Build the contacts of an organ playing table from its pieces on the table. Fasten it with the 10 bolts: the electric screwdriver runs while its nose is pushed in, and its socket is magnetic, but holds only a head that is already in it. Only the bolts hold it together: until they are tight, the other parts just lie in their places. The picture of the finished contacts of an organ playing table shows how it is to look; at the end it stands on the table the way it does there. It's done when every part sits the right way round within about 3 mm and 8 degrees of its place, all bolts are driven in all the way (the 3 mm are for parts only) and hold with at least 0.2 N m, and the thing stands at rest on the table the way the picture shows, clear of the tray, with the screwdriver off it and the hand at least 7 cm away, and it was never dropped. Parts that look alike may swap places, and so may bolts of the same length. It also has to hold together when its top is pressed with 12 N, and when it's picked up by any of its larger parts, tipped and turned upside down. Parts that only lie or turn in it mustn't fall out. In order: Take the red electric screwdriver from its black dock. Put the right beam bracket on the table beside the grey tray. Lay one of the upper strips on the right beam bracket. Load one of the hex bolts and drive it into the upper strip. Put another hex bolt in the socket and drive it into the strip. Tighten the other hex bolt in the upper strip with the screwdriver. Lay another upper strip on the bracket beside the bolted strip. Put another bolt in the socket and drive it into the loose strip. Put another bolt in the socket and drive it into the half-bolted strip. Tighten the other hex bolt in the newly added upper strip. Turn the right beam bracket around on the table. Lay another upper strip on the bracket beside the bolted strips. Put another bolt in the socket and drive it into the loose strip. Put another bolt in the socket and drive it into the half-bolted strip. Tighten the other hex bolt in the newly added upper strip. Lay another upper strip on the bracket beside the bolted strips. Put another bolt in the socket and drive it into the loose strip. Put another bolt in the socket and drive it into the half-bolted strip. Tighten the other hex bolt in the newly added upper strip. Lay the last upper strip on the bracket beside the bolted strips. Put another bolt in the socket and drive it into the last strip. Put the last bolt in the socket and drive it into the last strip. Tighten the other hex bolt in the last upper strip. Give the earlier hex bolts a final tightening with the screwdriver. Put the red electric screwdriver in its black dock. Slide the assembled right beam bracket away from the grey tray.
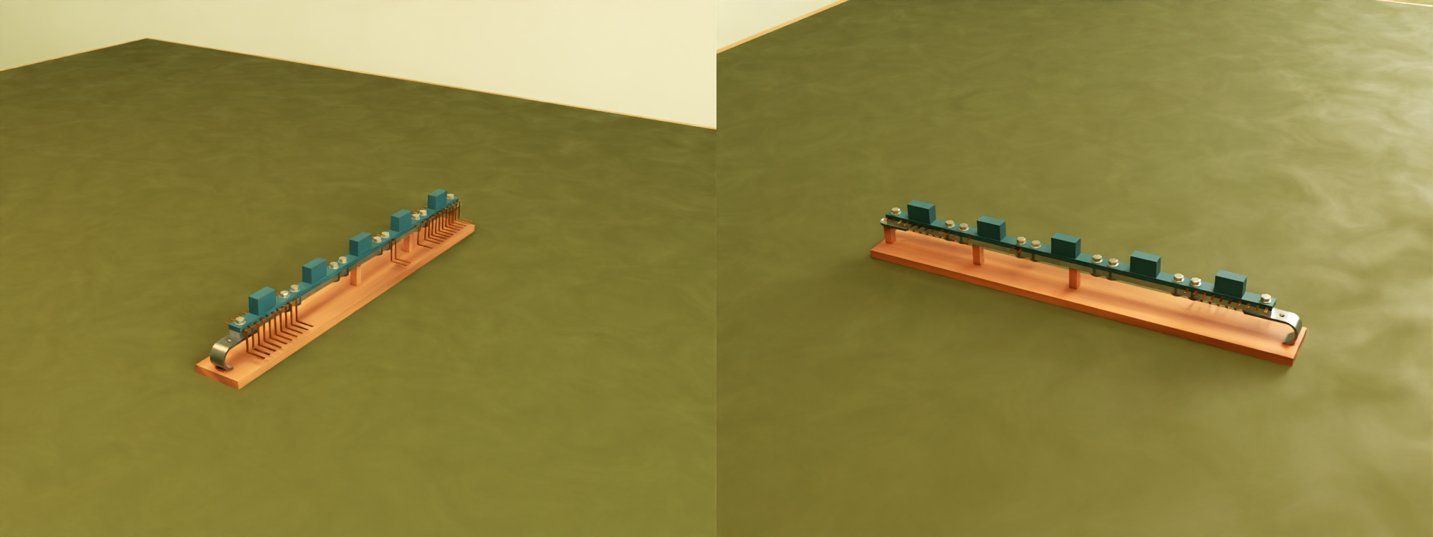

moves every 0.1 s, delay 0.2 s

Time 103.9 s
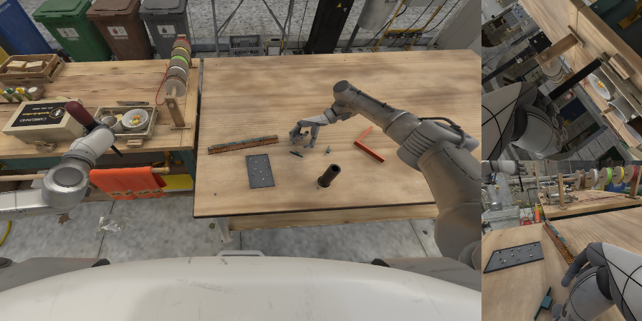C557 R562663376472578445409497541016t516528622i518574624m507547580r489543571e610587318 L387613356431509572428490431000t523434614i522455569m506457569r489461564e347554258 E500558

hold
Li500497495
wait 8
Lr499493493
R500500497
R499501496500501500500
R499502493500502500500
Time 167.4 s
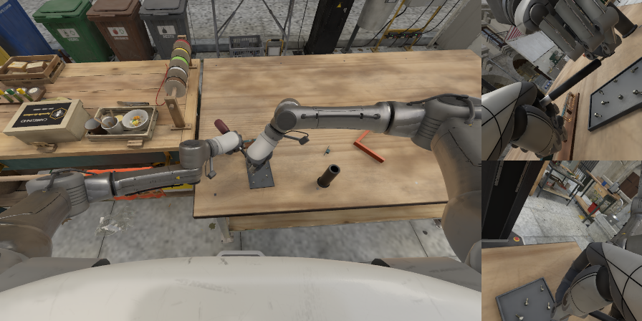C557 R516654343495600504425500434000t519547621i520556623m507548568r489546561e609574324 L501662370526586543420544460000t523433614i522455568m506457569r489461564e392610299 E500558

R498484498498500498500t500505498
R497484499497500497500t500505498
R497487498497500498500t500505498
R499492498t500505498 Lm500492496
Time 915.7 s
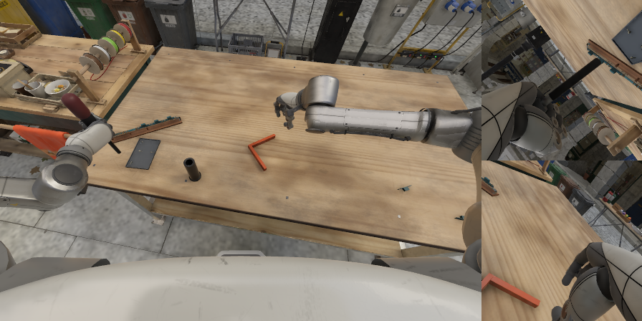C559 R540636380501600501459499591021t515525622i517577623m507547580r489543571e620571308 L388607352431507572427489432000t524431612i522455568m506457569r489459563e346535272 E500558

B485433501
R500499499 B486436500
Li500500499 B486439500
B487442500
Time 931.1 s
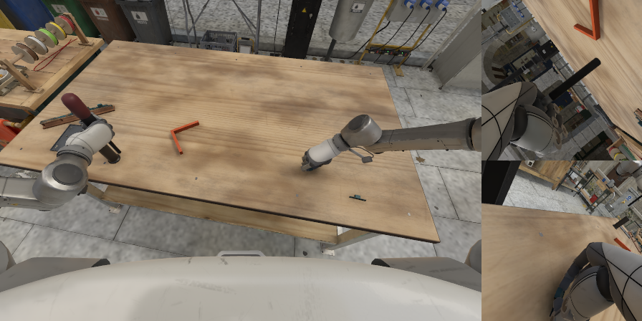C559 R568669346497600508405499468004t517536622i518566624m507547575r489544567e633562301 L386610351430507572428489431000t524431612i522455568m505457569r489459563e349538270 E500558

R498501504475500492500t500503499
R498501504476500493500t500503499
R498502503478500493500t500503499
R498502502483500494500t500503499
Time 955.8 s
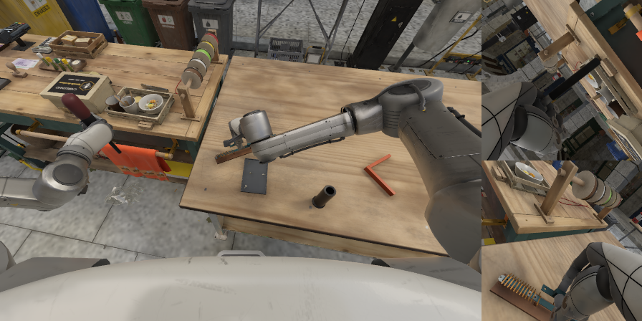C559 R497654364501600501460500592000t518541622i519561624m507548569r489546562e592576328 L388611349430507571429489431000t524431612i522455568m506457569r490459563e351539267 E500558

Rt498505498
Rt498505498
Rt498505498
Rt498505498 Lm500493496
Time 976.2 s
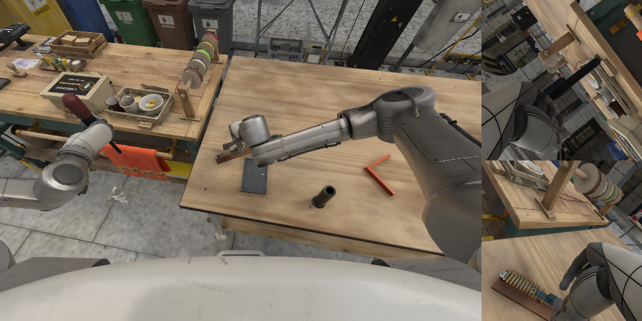C559 R497659364501600501462500592006t517535622i518567624m507547580r489544571e591580327 L388611349430507571429489431000t523431612i522455568m506457569r489459563e351540266 E500558

Le497511489
Re501502502 Le497511488
Lr500498498e498510490
R501500498e500503502 Le498511490
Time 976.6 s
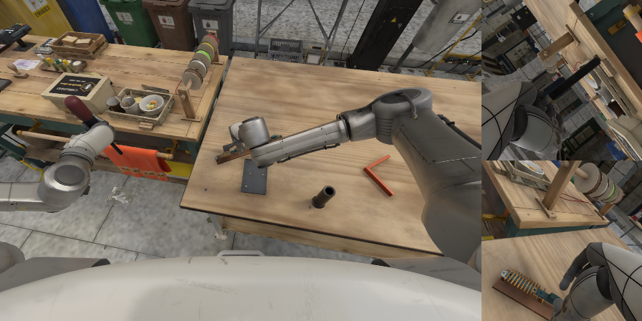C559 R497660364501600501462500592006t517535622i518567624m507547580r489544571e590581327 L388612349430508571429489431000t523431612i522455568m506457569r489459563e349546261 E500558

hold
hold
hold
hold
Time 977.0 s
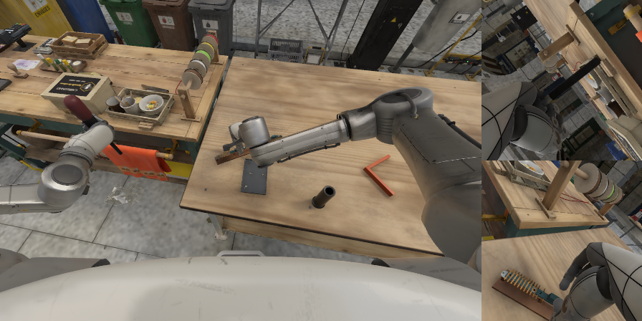C559 R497660364501600501462500592006t517535622i518567624m507547580r489544571e591581327 L388612349430508571429489431000t523431612i522455568m506456569r489459563e348550257 E500558

Lr500499498
Lm499493496
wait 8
Lm500493495r500499497
hold
hold
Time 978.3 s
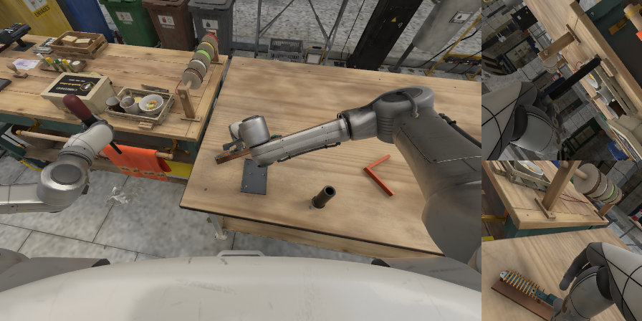C559 R497659364501600501462500592006t517535622i518567624m507547580r489544571e591580327 L388612349430507571429489431000t523431612i522455568m505456569r489459563e348549257 E500558

hold
Lm500493496
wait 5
R502499498t500501500i500498500 Li500501500
R506498494i500499500 L504494499r499499498
R512498488t500504499i500496498m500500498r500500498 L508489498
R519499480500497500500t500505499i500495498m500500496r500500497 L517485497
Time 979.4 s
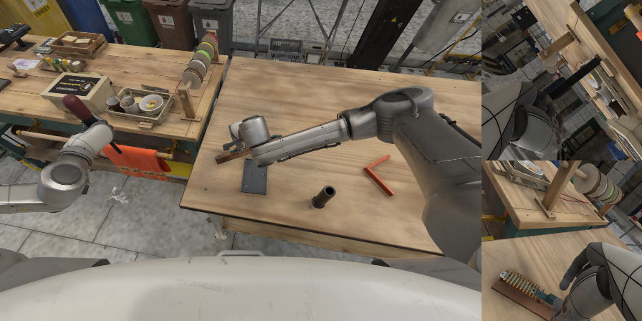C559 R497659364501600501462500592005t517535622i518567624m507547580r489544571e591580327 L388612349430507571429489431000t523431612i522455568m506457569r489459563e348549257 E500558

R525499475500492500500t500504499i501495498r500500497e528495491 L525484498499500498500
R523500477500484501500t500503499m500500497r500500497 L532489499499502496500
R519500482500476500500t500498501i500502502m500500502r500500503 L535496500498503493500i500500499
R514500486500471500500m500499504e520475496 L535503502496505489500r500499498
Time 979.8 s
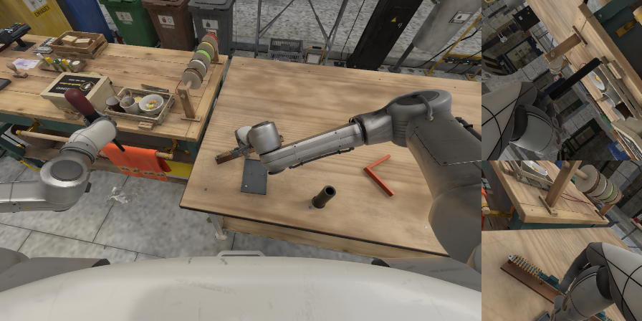C559 R504659356501600501457499590000t518540621i519562622m507547576r489544568e600580324 L394607348430508571428489431000t523432612i522455569m506457569r489459563e348550259 E500558

R510499489499468500500 L533509504494507485500
R508499492499466500500m500500502 L531513506493507483500r501499499
R508500493499466501500m500501501 L530516507493508482500
R507500493499467501500 L528518507492508482500
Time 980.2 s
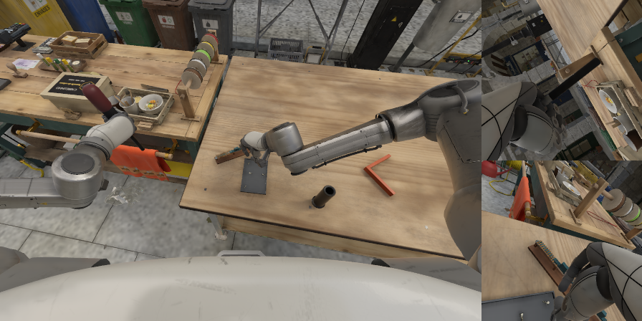C559 R510659350501600502424499565001t518538622i519564624m507546579r489544571e608570322 L409608350438522575423497437000t523431612i523455568m506457569r489460563e349556264 E500558

R507499493499467500500m500501501 L527518506491508483500e503505509
R506499494499467500500 L526519506491508484500i499500499
R507499495499467500500 L526520507491508484500
R506499495499467500500 L526520506490508484500
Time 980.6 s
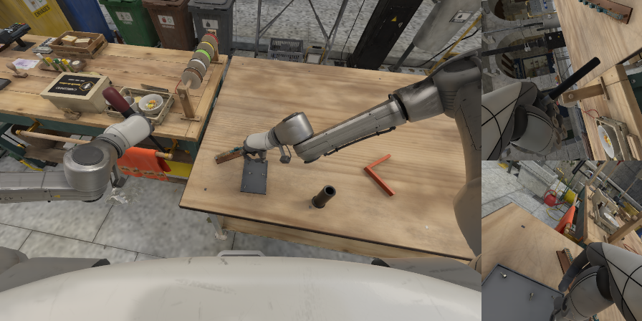C559 R513659347500600502402499521001t518538622i519564624m507547580r489544571e606556326 L422617353454545577417511445000t523431612i523455568m506457569r490459564e351560268 E500558

R506500495499467500500 L526520505490508484500
R506500495499467499500e457483514 L526520505490508485500r499499498
R506500495500467499500 L526521505490508486500
R506501495500467499500e470502508 L527522505490508486500
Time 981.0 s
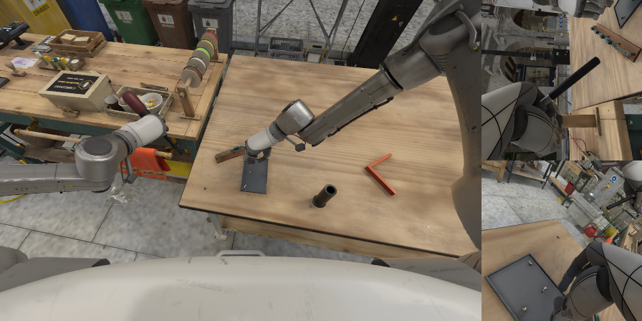C558 R513654347498600502404499472002t518538622i519564624m507547580r489544571e589536335 L433621358475563573416523452000t523431612i522455568m506457569r490459564e351560273 E500558

R505502495499467499500e478512506 L526522504489507486500r500498497
R505501496499466499500e482516505 L526522504488507487500
R504501496499467499500e483518504 L526522503488508487500i500499499
R504504495499468499500e486522503 L523524502488508487500
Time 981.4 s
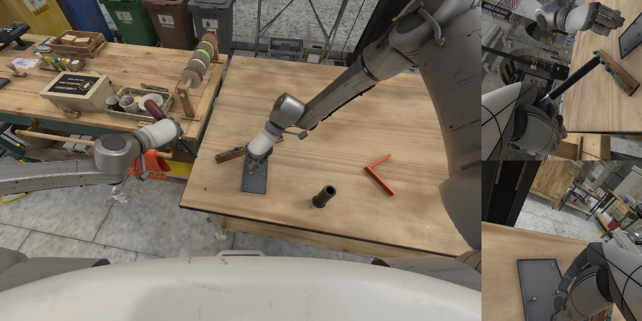C559 R517659342498600501429499430002t518538622i519564624m507547580r489544571e580541336 L447637358497576564417534456000t523431612i522455568m506457569r489459564e356573275 E500558

R504502497500471499500e488521502 L520521502489507488500e513527505
R503502498500478499500e491518501 L515514501491505491500
R502503498500485499500e493516501 L510509500493504494500r500499497
L506506498e505510502
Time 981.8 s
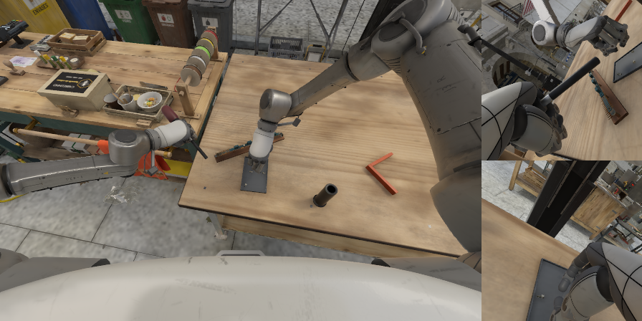C558 R518654343498600500469499405002t518538622i519564624m507547580r489544571e574541339 L457641361519585550419542459000t523431612i522455568m506457569r489459563e359579280 E500558

R500499499500498500500
R500498499500499500500
R501500498 Li501500499
hold
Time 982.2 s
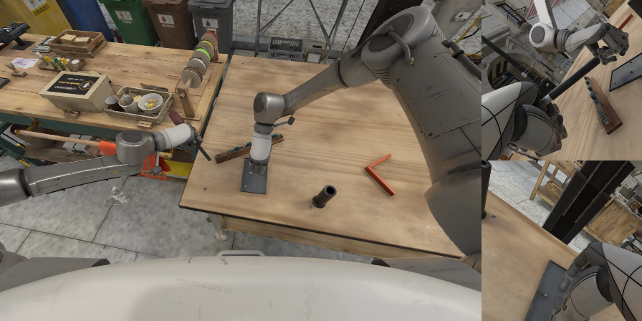C559 R520661340498600500482499402002t518538622i519564624m507547580r489544571e574551337 L461650359525586543420544459000t523431612i522455568m506457569r489459563e363588277 E500558

hold
hold
hold
Li499500500
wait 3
Lm500492496
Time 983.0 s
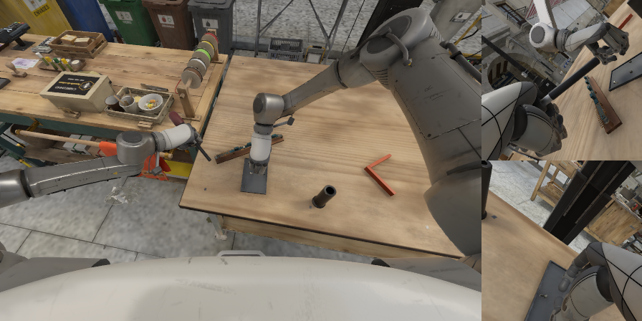C559 R520662340498600500482499402002t518538622i519564624m507547580r489544571e574551337 L461650359525586543420544459000t523431612i522455568m506456569r489459563e363589277 E500558

hold
hold
hold
Li500500499
Lr499499498
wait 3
Li499500499m499493496
Lr500498498
hold
hold
Lr501499497
Li500500499
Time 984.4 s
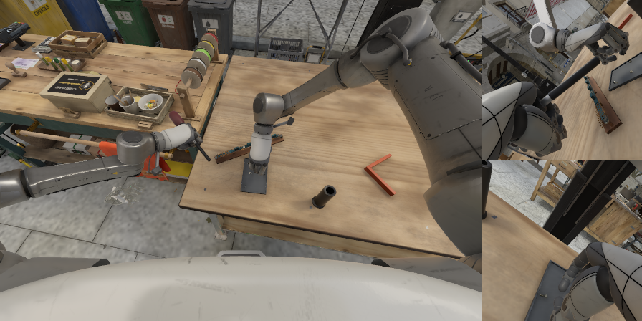C559 R520662340498600500482499402002t518538622i519564624m507547580r489544571e574551337 L461650359525586543420544459000t523431612i522455568m505456569r489459564e363589277 E500558

hold
Lm500493495
hold
hold
hold
Li500500499m500493496
Lr499499498
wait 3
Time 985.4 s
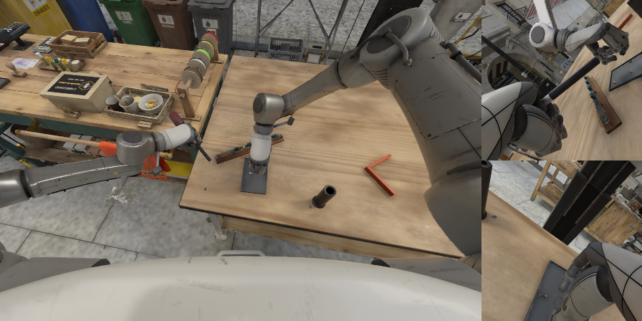C559 R520662340498600500482499402002t518538622i519564624m507547580r489544571e574551337 L461650359525586543420544459000t523431612i522455568m506457569r489459563e363589277 E500558

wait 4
R502501498
R503504498
R504507497
R506509496 Lr500499497
R507511495
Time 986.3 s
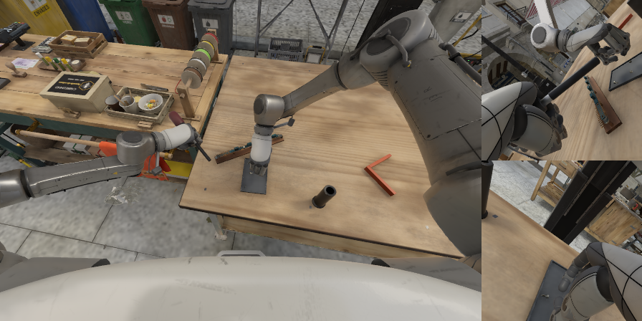C559 R520663340498600500482499402002t518538622i519564624m507547580r489544571e574552337 L461650359525586543420544459000t523431612i522455568m506457569r489459563e363589278 E500558

R506511495e506515498
R504509497
R503507498e504513497
R502504498 Lr501498498
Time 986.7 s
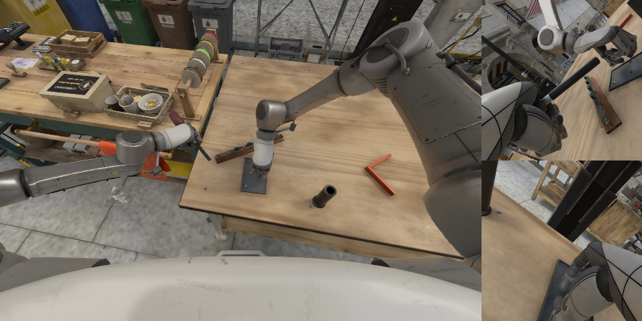C559 R522668338498600500482499402002t518538622i519564624m507547580r489544571e576556336 L461650359525586543420544459000t523431612i522455568m506457569r489459563e363589278 E500558

R501504498
R501503499 L501499498500500501500
R501501499
hold
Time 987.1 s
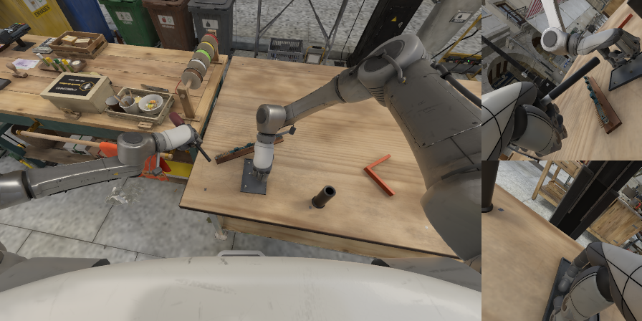C559 R523671338498600499482499402002t518538622i519564624m507547580r489544571e577560336 L461651359525586543420544459000t523431612i522455568m506457569r490459563e363590277 E500558

Lr499499497
R501500499i499500500
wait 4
Rt500503500i500496500
Rt501504500
Rt501504500i501495500
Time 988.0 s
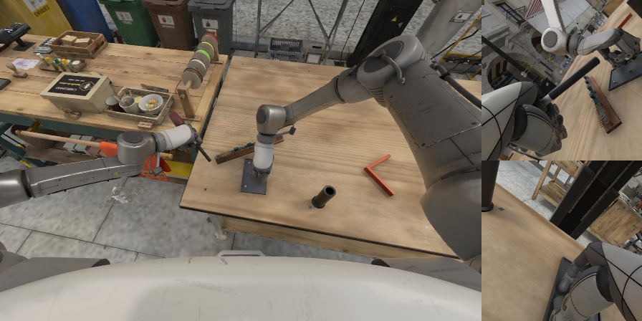C559 R523672338498600499482499402001t518538622i519564624m507547580r489544571e577561336 L461651359525587543420544459000t523431612i522455568m506457569r489459563e363589278 E500558

Rt501504500i501495500
Rt501504500 Lr500498498
Rt500501500i500498500
Rt500503499i500497499m500500499r500500499
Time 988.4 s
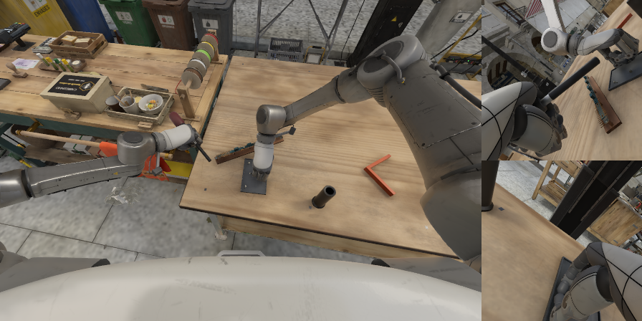C559 R523672338498600500482499402000t518543622i520558623m507547580r489544571e577561336 L461651359525587543420544459000t523431612i522455568m506457569r489459563e363589278 E500558

Rt501506498i501494497m500500496r500500497
Rt501507498
Rm500500496r500500497
Rm500500497r500500497
